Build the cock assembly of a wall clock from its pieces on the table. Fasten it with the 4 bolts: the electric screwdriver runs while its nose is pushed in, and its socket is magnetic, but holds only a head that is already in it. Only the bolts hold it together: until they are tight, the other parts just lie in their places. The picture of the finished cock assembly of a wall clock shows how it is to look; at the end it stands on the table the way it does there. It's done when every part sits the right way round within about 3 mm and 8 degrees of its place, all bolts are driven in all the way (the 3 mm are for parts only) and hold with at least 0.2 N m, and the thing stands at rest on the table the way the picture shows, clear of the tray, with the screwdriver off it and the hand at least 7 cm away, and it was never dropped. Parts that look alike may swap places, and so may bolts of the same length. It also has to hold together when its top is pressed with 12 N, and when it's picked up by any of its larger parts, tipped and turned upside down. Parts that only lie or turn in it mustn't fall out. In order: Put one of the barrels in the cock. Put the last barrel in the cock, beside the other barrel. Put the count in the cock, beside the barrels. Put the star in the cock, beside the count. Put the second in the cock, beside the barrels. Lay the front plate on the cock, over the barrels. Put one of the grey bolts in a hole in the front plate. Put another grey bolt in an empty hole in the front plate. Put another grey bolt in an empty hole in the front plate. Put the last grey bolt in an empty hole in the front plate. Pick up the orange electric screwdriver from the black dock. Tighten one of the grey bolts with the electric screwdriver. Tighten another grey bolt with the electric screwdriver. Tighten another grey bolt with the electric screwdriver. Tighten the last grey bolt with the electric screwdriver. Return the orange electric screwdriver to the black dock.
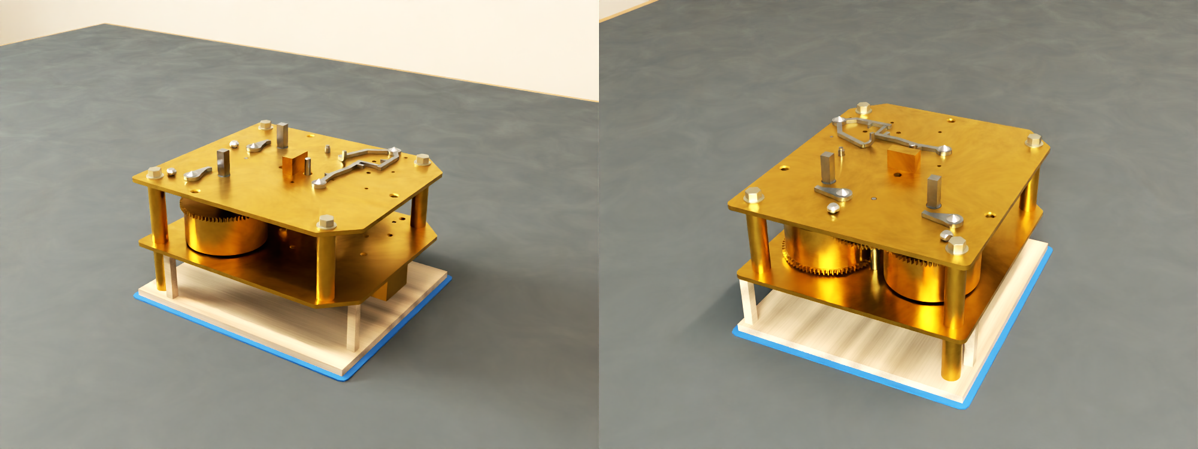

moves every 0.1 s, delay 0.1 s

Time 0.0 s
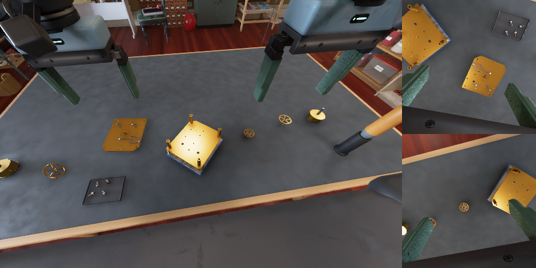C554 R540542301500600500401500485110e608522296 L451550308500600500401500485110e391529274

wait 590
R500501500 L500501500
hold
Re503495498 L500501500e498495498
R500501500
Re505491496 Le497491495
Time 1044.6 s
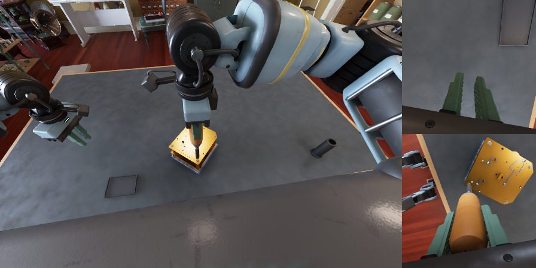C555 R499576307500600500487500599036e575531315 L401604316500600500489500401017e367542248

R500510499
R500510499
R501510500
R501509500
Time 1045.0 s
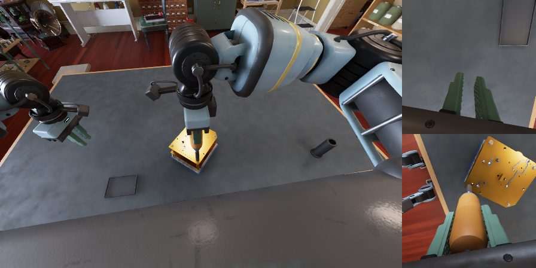C555 R499580307500600500487500599036e575534315 L401604316500600500489500401017e367542248

R500509500
hold
hold
hold
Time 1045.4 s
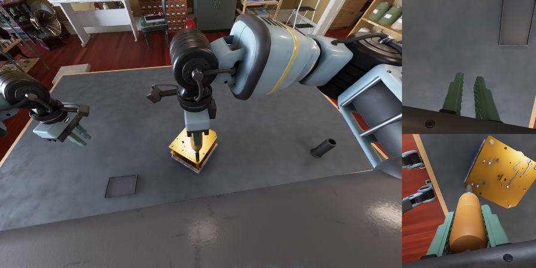C555 R499582307500600500487500599036e575535315 L401604316500600500489500401017e367542248

R501504500
hold
R500505500
hold
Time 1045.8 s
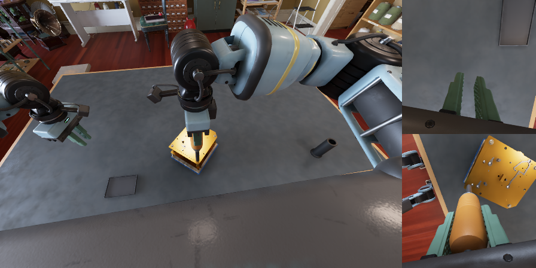C555 R499582307500600500487500599036e575535315 L401604316500600500489500401017e367542248

hold
hold
R500504500
R500505501
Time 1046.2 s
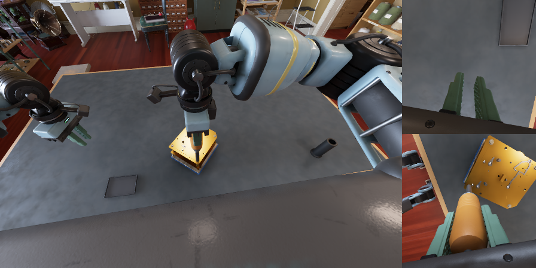C555 R499582307500600500487500599036e575535315 L401604316500600500489500401017e367542248

hold
hold
hold
R500504500
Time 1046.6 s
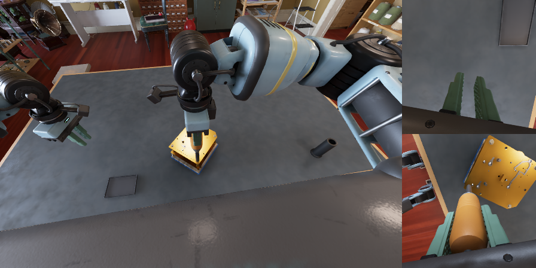C555 R499583307500600499487501599036e575535315 L401604316500600500489500401017e367542248

R500504500
R500505500
hold
hold
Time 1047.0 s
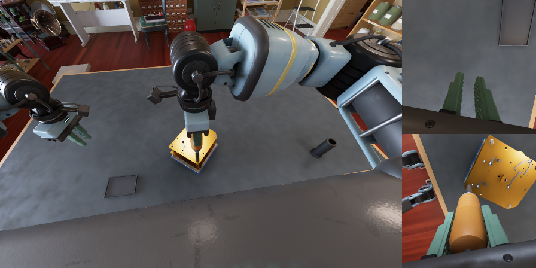C555 R499583307500600500487500599036e575535315 L401604316500600500489500401017e367542248

hold
R500505500
hold
hold
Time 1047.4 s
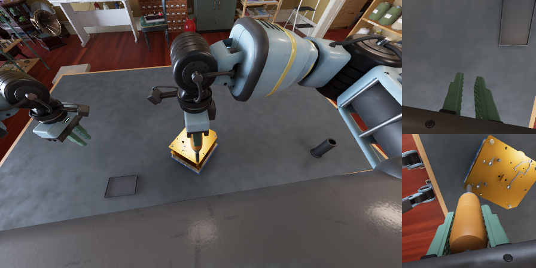C555 R499583307500600500487500599036e575535315 L401604316500600500489500401017e367542248

hold
hold
hold
R500505500
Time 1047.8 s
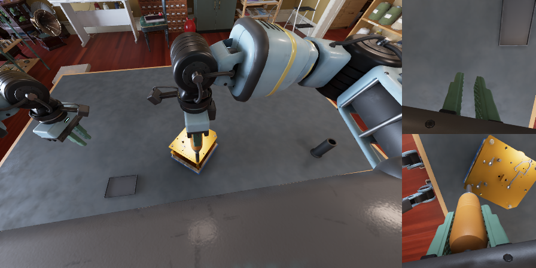C555 R499583307500600500487500599036e575536315 L401604316500600500489500401017e367542248

hold
hold
hold
hold
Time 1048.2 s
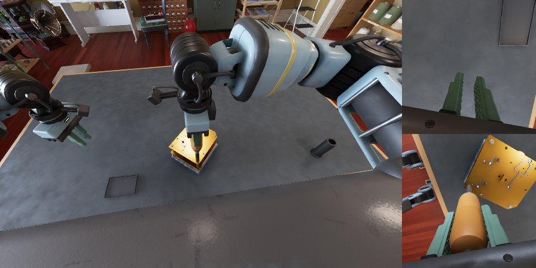C555 R499583307500600500487500599036e575536315 L401604316500600500489500401017e367542248

Re496536499
hold
hold
hold
